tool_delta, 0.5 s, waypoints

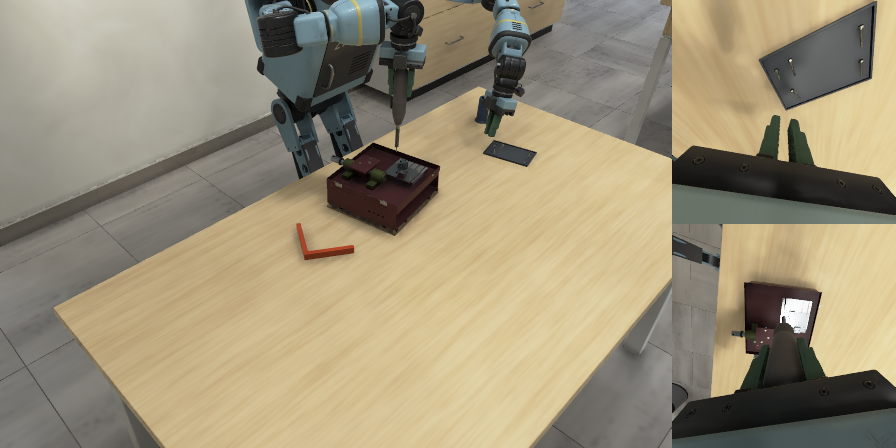R 167 676 1416, 0 100 0, 96 0 -27, 36. L 494 936 1657, -18 97 -18, 36 -11 -93, 13. Base. Camera 1768, 0 62 78, 100 0 0

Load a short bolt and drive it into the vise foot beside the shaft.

R500500499500500500464 L540492505505529440500 B500500500
